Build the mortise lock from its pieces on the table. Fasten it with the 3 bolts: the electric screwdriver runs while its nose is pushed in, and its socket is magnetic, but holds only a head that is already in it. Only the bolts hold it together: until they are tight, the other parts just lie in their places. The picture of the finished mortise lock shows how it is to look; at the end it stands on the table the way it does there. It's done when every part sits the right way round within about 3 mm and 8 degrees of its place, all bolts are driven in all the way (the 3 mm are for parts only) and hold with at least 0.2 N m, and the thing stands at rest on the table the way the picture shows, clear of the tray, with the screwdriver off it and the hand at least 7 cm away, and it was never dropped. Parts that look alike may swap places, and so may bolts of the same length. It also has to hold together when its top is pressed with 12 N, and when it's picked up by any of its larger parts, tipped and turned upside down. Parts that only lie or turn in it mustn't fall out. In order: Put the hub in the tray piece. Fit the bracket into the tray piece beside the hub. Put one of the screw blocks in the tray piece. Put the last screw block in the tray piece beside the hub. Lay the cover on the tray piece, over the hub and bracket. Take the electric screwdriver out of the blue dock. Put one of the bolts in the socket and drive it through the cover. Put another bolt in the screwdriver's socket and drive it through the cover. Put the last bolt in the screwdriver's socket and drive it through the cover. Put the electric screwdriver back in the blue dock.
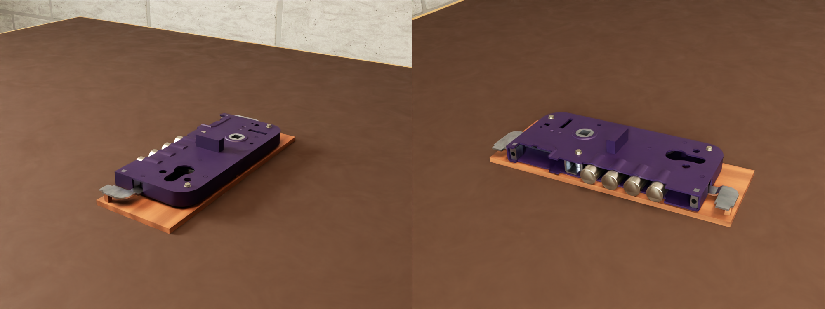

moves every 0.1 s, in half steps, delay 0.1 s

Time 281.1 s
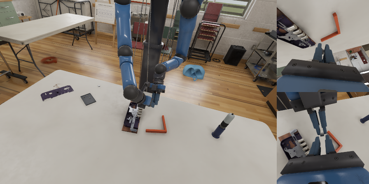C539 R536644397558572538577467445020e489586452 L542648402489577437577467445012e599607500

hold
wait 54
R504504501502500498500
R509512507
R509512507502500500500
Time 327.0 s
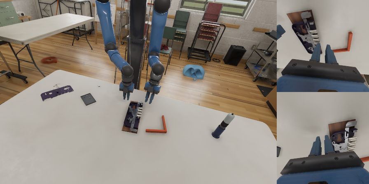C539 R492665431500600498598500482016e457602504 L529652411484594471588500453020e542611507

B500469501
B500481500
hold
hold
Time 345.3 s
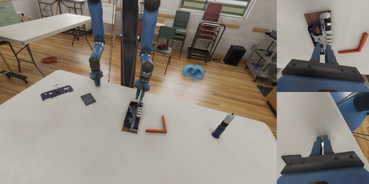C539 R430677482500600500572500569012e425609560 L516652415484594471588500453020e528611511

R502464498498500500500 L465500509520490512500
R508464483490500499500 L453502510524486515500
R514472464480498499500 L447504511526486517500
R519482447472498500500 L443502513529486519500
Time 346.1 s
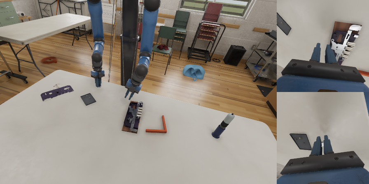C539 R436668465501595469572521567012e423609561 L496653420466594500592533478020e527610499

R526488436462498499500 L445498511529486519500
R524488434462498499500 L447498513529486519500
R523484430462500499500 L447494511529484519500
R524484432462500501500 L443494509529484519500
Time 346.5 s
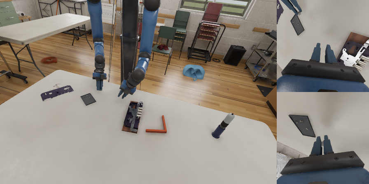C539 R441666450501583444571539559012e422609561 L483652423453587516588548497020e525609492

R526488434462498501500 L443494509529486519500
R526488434462498499500 L443496509529486519500
R524486438462498499500 L445496509529484519500
R520486449468500500500 L449496509528484517500
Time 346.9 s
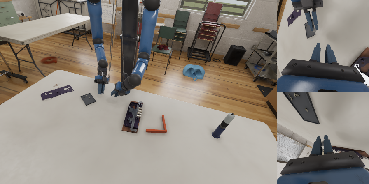C539 R447663435502563423570554546012e422610556 L470651425439574528579558519020e523607487

R517488460474500499500 L455496508526486517500
R509492477484498500500 L459500509520490514500
L461506511509494507500
L467512512502496504500
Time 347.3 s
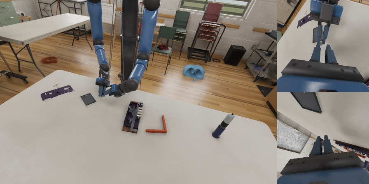C539 R450661428502550413570561537012e423610552 L460651427429562534571560537020e522606484

L473518511
L485512506500500500500
L496504502
hold
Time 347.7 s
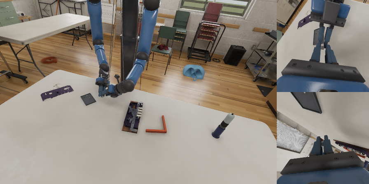C539 R450661428502550413570561537012e423610552 L456654429429561534570561538020e520606484

hold
hold
hold
hold
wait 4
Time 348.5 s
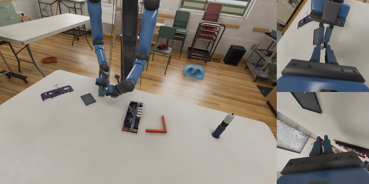C539 R450661428502550414570561537012e423610552 L456654429429561534570561538020e520607485

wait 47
L496502501
L488508504502502502500
L484510504
L488510504502502500500
L492506503
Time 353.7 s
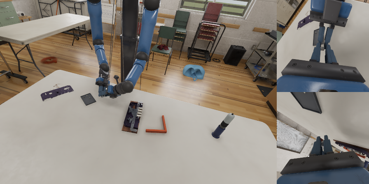C539 R450661428502550414570561537012e423610552 L454655429428560535570561538020e520606484

hold
hold
L502500500500500500480
hold
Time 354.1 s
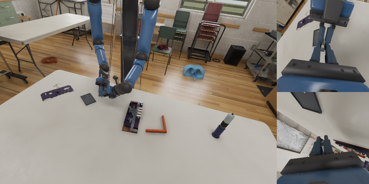C539 R450661428502550414570561537012e423610552 L453656430429560536570560537020e519606483

L500500500
hold
hold
hold
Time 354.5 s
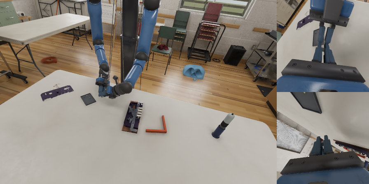C539 R450661428502550414570561537012e423610552 L453656430429560536570560537012e519606483

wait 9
R500500500500500500514
R500500500500500500508
hold
hold
hold
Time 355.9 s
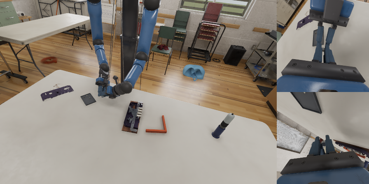C539 R450661428502550413570561537024e423610552 L453657430429560536570560537012e519606483

hold
R501498504
R500492512
R498488518
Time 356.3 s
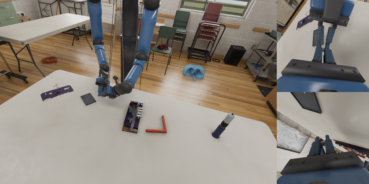C539 R450660429502550414570561537020e423610552 L453657430429560536570560537012e519606483

R500490514
hold
hold
hold
hold
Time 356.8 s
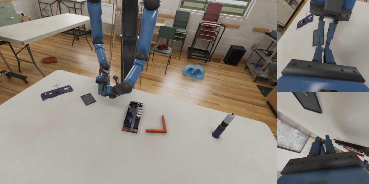C539 R450659431502550414570561537020e422610555 L453656430429560536570560537012e519606483

R500500500
hold
hold
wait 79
B502497500
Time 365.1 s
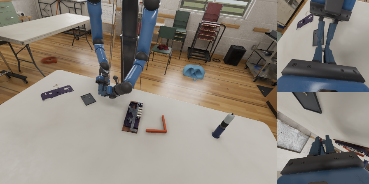C539 R450659431502550414570561537020e422610555 L453656430429560536570560537012e519606483

B508489500
B516478500
B523469499
B525466499
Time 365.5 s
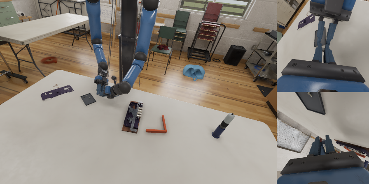C539 R445659430502550413570562537020e416610553 L448656428428560536570561537012e514606481

B522470500
B514481500
hold
hold
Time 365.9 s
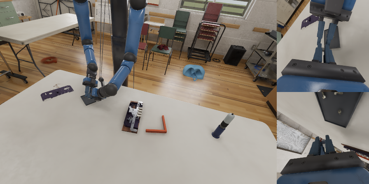C539 R428660424503550414571560537020e401610548 L431657423430561536571560537012e498606476

L513494504
hold
hold
hold
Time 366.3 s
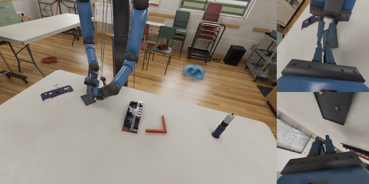C539 R431659425502550413570561537020e402610548 L434656423429560536570561537012e499606476

L498500500500500500500
L504498501
hold
hold
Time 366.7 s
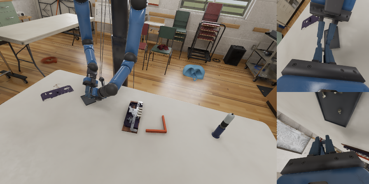C539 R428659424502550414570561537020e402610548 L432657423429561536570560537012e499606476

hold
hold
hold
hold
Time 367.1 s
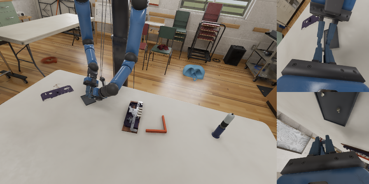C539 R429659424502550414570561537020e402610548 L432656423429560536570561537012e499606476

hold
hold
hold
hold
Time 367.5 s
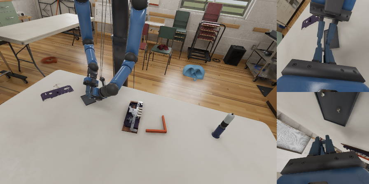C539 R429659424502550413570561537020e402610548 L433656423429560536570561537012e499606476

hold
R499494506 L506500497498502498500
R498484518 L521502491495502495500
R500478516 L540502481493504491500
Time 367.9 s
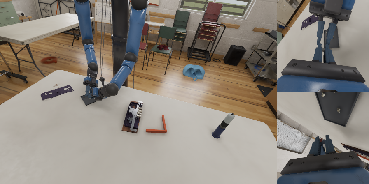C539 R429659425502550414570561537020e401610549 L433657423429561536571561537012e499606476

R499478496 L560502468490508485500
R500484482 L577504458485510480500
L585506453483512478500
L589508452483514476500
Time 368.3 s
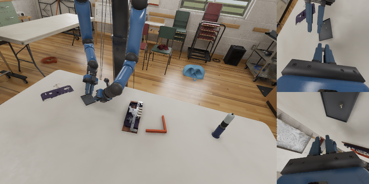C539 R429654425502550413570561537020e401610549 L445657416438571534578555528012e501605473

L591506452481512476500
L591506454481512476500
L591504452483512476500
L590504450483512476500
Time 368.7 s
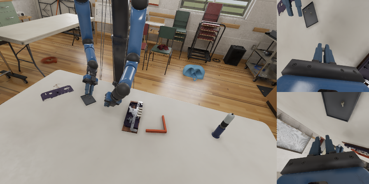C539 R429654424502550414570561537020e401610549 L463659407452582529588546516012e503603468

L590506448481512476500
L590506446481514474500
L590504446481514474500
R500498500 L592502446481512476500
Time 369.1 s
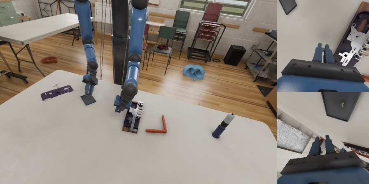C539 R429654425502550414570561537020e401610549 L483660396469593521595531502012e506601462

L590504448481512476500
L584504451481512476500
L577506456483512476500
L564510464485510480500
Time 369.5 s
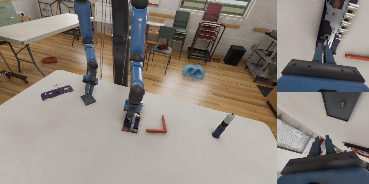C539 R429654424502550414570561537020e401610549 L505661383490599508599511488012e509598458

L545516474491506489500
L528520482495502495500
L511524493
L502522500
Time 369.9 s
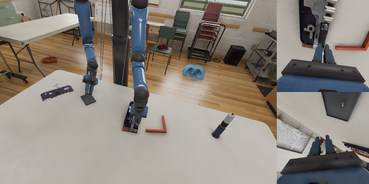C539 R429654424502550414570561537020e401610549 L515664376500600501599501483012e511596455

hold
hold
hold
hold
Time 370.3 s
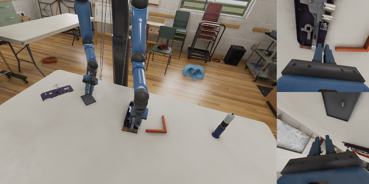C539 R429654424502550414570561537020e401610549 L516667376500600501599500483012e511596455

hold
hold
hold
hold
L500500500
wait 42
L498508500498500500500
L494518503
L495520505
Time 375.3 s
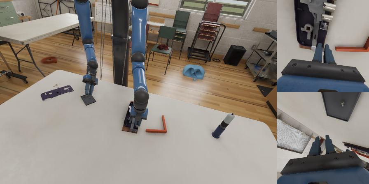C539 R429654424502550414570561537020e401610549 L515668376500600500599500483012e511596455

L498512500
L500508500
L500506500
L500506500
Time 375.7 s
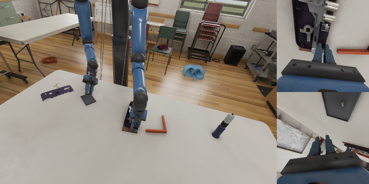C539 R429654424502550414570561537020e401610549 L515671377500600500599500483012e511596455

L500506500
hold
hold
hold
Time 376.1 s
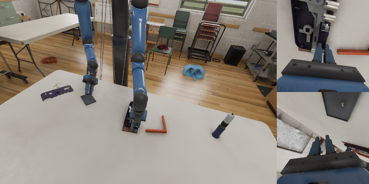C539 R429654425502550413570561537020e401610549 L515672377500600500599500483012e511596454

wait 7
L502502500
hold
L504502498
L504502499
L504498499
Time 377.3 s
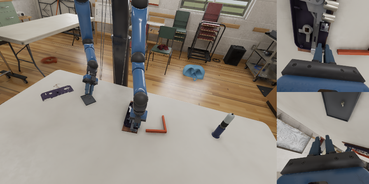C539 R429654425502550413570561537020e401610549 L515672376500600500599500483012e511596454

hold
L504500499
hold
L502500500
L500500500
hold
